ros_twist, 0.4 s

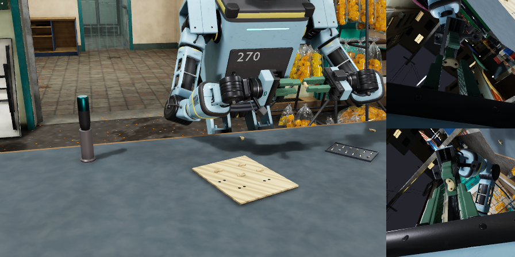R 470 -39 229, -1 100 -1, -50 -1 -87, 26. L 470 10 232, 0 -100 0, 87 0 -50, 26. Base. Camera 1589 -647 513, -92 23 -32, 24 97 0

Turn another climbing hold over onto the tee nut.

right_twist: {linear: {x: -0.001, y: 0.013, z: 0.003}, angular: {x: 0.01, y: 0.00, z: 0.00}}
right_gripper: {position: 0.026}
left_twist: {linear: {x: 0.001, y: 0.000, z: 0.001}, angular: {x: -0.01, y: 0.00, z: 0.00}}
left_gripper: {position: 0.021}
cmd_vel: {linear: {x: 0.000, y: 0.000}, angular: {z: 0.000}}
